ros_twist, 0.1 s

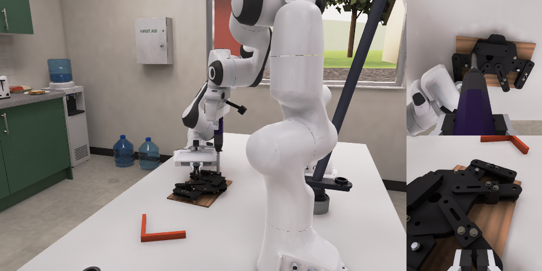R 475 -92 49, -31 84 -45, 94 34 0, 5. L 372 -70 257, 2 0 -100, 0 100 0, 34. Camera 17 1080 545, 33 -91 -26, -94 -34 -1

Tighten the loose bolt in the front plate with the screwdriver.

right_twist: {linear: {x: 0.000, y: 0.000, z: 0.000}, angular: {x: 0.00, y: 0.00, z: 0.00}}
right_gripper: {position: 0.007}
left_twist: {linear: {x: -0.001, y: 0.003, z: -0.015}, angular: {x: 0.00, y: 0.00, z: 0.00}}
left_gripper: {position: 0.024}
